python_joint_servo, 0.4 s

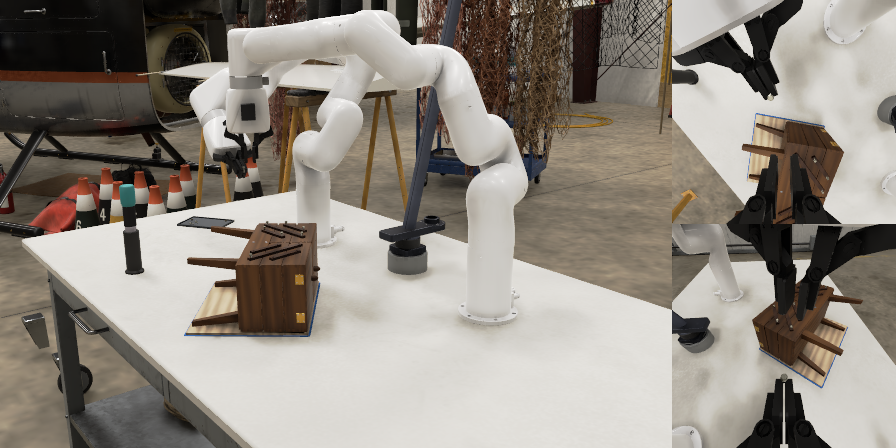R joints -13 -36 -17 155 40 86 57, 311 -280 257, 7 81 -58, 100 -8 0, 2. L joints 65 23 -3 74 1 84 124, 331 -188 312, 0 0 -100, -89 46 0, 12. Camera 1191 1366 635, -56 -78 -27, -81 58 -2
right.servo_j([-0.227, -0.633, -0.303, 2.698, 0.693, 1.494, 1.000])
right.gripper.move(0.002)
left.servo_j([1.129, 0.394, -0.058, 1.284, 0.023, 1.470, 2.167])
left.gripper.move(0.012)

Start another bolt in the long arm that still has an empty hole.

right.servo_j([-0.219, -0.654, -0.282, 2.716, 0.716, 1.478, 1.018])
right.gripper.move(0.000)
left.servo_j([1.199, 0.589, -0.086, 0.993, 0.052, 1.559, 2.605])
